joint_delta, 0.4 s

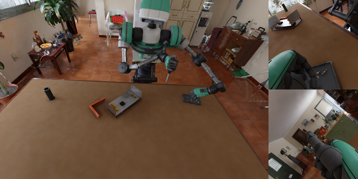R joints 44 3 -63 117 138 67 -37, 476 163 1127, 58 81 8, 80 -58 11, 0, tips 67 94 80, 22 38 71, 5 32 59, -11 31 59, -28 40 70. L joints 44 54 -33 65 102 -104 -87, 431 376 805, -28 -8 -96, 4 99 -9, 0, tips 18 -38 106, 19 -52 108, 7 -44 70, -10 -40 63, -22 -40 57. Torso joints 229. Base. Camera 1157 -175 1515, -74 5 -68, 1 100 7

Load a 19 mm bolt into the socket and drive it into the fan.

R501490498494490513498500t497502500i500501496m500502497r500502497l500501498 L449525533543596576661500t500500500i500501499m500500500l500500500 B500500500
